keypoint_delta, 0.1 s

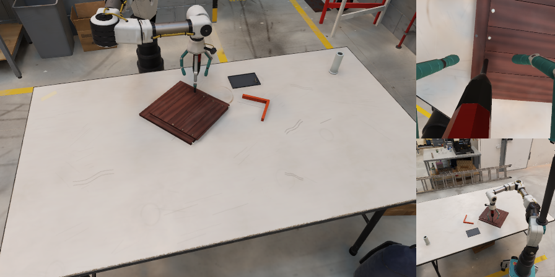R -52 917 1170, -6 100 -2, -85 -6 -52, 100, tips 0 -56 200, 49 28 200, -49 28 200. Base. Camera 1783, 1 76 66, 100 -1 0

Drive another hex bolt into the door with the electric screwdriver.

R506498512500505484493492481t500500500i500500500m500500500 B500500500
